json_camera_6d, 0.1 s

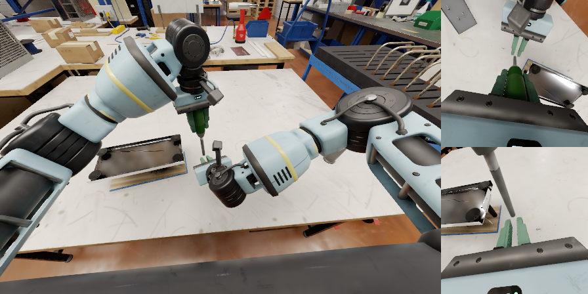R -55 47 538, -35 -24 91, 91 -31 27, 12. L -63 -64 442, 0 65 76, -90 34 -29, 31. Base. Camera 535, 0 -65 -76
{"right": {"position": [-0.055, 0.047, 0.538], "rotation": [-0.215, -0.922, -0.322, 0.912, -0.307, 0.271], "gripper": 0.012}, "left": {"position": [-0.063, -0.064, 0.442], "rotation": [0.446, 0.677, -0.586, -0.895, 0.339, -0.290], "gripper": 0.031}, "base": [0.000, 0.000, 0.000]}

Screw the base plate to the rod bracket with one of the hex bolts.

{"right": {"position": [-0.046, 0.049, 0.530], "rotation": [-0.175, -0.941, -0.289, 0.925, -0.257, 0.279], "gripper": 0.012}, "left": {"position": [-0.063, -0.082, 0.422], "rotation": [0.447, 0.676, -0.586, -0.895, 0.339, -0.291], "gripper": 0.001}, "base": [0.000, 0.000, 0.000]}
